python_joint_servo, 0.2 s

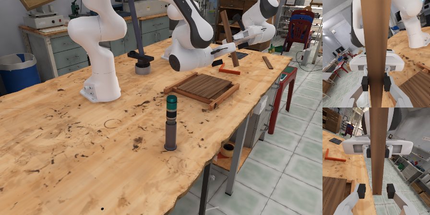R joints -31 17 48 139 118 64 -192, 545 -65 248, 34 94 0, 81 -29 50, 38. L joints 10 25 7 114 85 90 12, 545 -3 290, -35 -94 1, -82 30 -50, 26. Camera 935 -1072 560, -51 70 -50, 80 59 0
right.servo_j([-0.541, 0.300, 0.838, 2.428, 2.060, 1.115, -3.344])
right.gripper.move(0.038)
left.servo_j([0.172, 0.431, 0.127, 1.987, 1.490, 1.577, 0.206])
left.gripper.move(0.026)

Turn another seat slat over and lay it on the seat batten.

right.servo_j([-0.522, 0.320, 0.838, 2.406, 2.068, 1.096, -3.349])
left.gripper.move(0.023)
